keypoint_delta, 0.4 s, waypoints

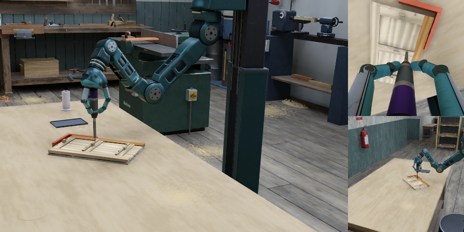R -291 443 1726, -1 100 -4, 53 3 84, 23, tips 0 -20 151, 16 9 151, -17 10 150. Base. Camera 593, 1 26 97, 100 -3 0

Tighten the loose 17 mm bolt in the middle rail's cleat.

R501510501506501512490500488t500524487i479484485m518475484 B500500500
